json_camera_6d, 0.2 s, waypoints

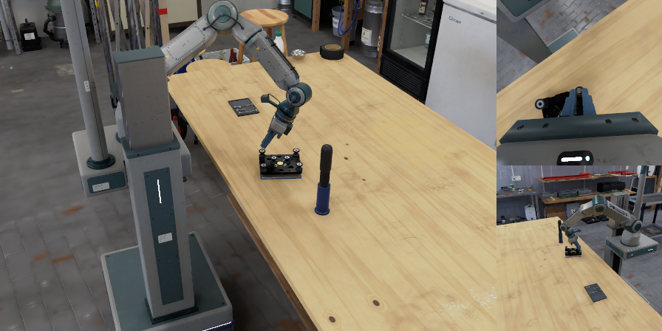R 58 -78 1833, -48 69 54, 19 -52 83, 11. Base. Camera 1006, -1 -84 -54
{"arm": {"position": [0.058, -0.078, 1.833], "rotation": [-0.855, -0.505, -0.117, 0.195, -0.522, 0.830], "gripper": 0.011}, "base": [0.000, 0.000, 0.000]}

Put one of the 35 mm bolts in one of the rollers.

{"arm": {"position": [0.059, -0.076, 1.834], "rotation": [-0.855, -0.505, -0.117, 0.195, -0.522, 0.830], "gripper": 0.000}, "base": [0.000, 0.000, 0.000]}
